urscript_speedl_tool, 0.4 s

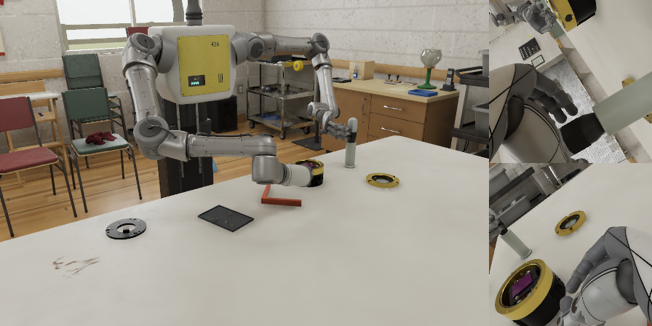R 168 503 1246, 3 44 90, 99 10 -9, 0, tips 18 40 123, 19 62 124, 7 47 80, -11 43 71. L 412 443 1523, 80 12 -58, 59 -3 81, 54, tips 13 -16 133, 25 -86 135, 6 -86 135, -11 -86 131. Base. Camera 583, -1 35 94, 100 2 0

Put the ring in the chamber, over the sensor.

speedl(in_tool([0.000, 0.000, 0.000, 0.00, 0.00, 0.00]), a=5) # right
rq_move(255) # right
set_thumb([0.000, 0.000, 0.000]) # right
set_index([0.000, 0.000, 0.000]) # right
set_middle([0.000, 0.000, 0.000]) # right
set_ring([0.000, 0.000, 0.000]) # right
speedl(in_tool([0.005, -0.003, -0.036, 0.00, 0.00, 0.00]), a=5) # left
rq_move(107) # left
set_thumb([0.000, 0.007, 0.000]) # left
set_index([-0.001, -0.004, 0.000]) # left
set_middle([-0.001, -0.007, 0.000]) # left
set_ring([0.000, -0.005, 0.000]) # left
set_base([0.000, 0.000, 0.000])
